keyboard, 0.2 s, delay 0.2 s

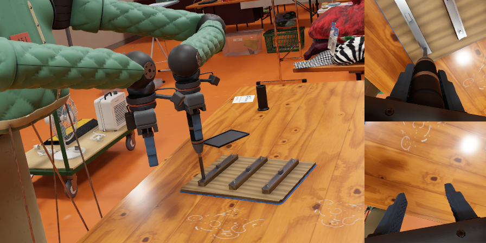R -140 434 1206, 0 100 0, 13 0 -99, 60. L -34 471 1444, 1 100 1, 29 0 -96, 35. Camera 635, -4 29 96, 99 15 0

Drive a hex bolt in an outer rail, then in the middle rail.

L> d27 r10 s15 x10
